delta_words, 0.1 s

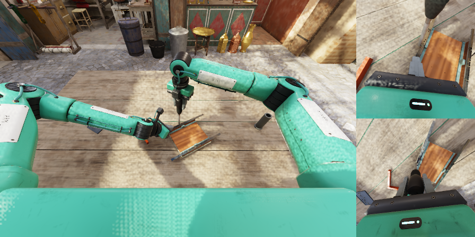R 8 445 430, -1 100 -1, 86 1 -51, 37. L -41 587 390, 51 70 50, 70 0 -71, 0. Base. Head 0 52. Camera 640, 0 79 61, 100 0 0

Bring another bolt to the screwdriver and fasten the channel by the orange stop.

R right 0 tipaway 0 close 10 L left 1 down 7 tipnear 1 tipleft 1 B500500500 E500500
